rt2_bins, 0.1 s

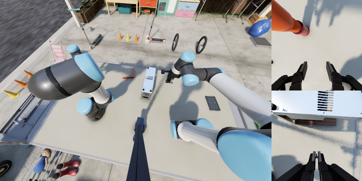R 402 -179 205, 8 12 -99, 100 -2 8, 6. L 399 560 139, 0 -2 -100, 0 -100 2, 51. Camera -95 12 846, 48 9 -87, 18 -98 0

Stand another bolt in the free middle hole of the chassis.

0 131 145 133 119 128 126 255 123 145 126 128 128 128 104
